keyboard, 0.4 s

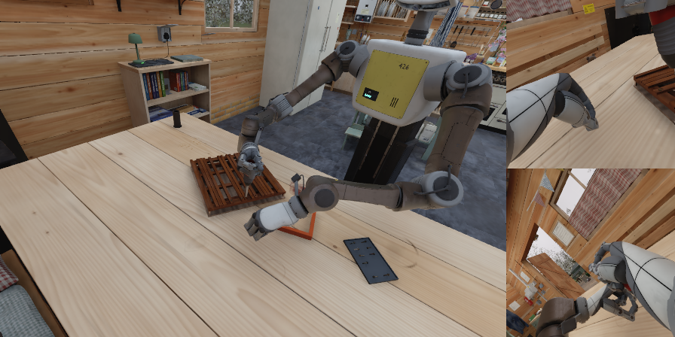R 79 375 530, 67 -1 -74, -73 -21 -65, 0, tips 25 81 121, 25 86 104, 6 46 79, -12 39 73. L 52 549 458, -33 93 18, 85 21 49, 0, tips 19 -45 122, 20 -56 123, 7 -47 74, -11 -45 67. Base. Camera 605, 5 57 82, 100 -9 0

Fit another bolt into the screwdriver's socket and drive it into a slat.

R> a1 r11 w36 k10 middle 0 -1 -1
